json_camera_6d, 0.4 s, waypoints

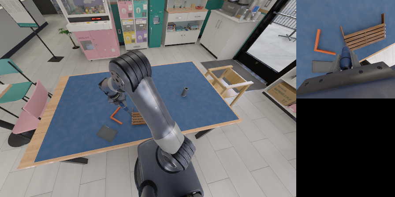R -186 51 741, 23 57 79, 97 -21 -12, 30. Base. Camera 835, 0 -60 -80
{"arm": {"position": [-0.186, 0.051, 0.741], "rotation": [-0.097, -0.797, 0.596, 0.969, -0.211, -0.125], "gripper": 0.030}, "base": [0.000, 0.000, 0.000]}

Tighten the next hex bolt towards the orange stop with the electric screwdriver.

{"arm": {"position": [-0.149, 0.034, 0.745], "rotation": [-0.098, -0.797, 0.596, 0.995, -0.091, 0.042], "gripper": 0.000}, "base": [0.000, 0.000, 0.000]}
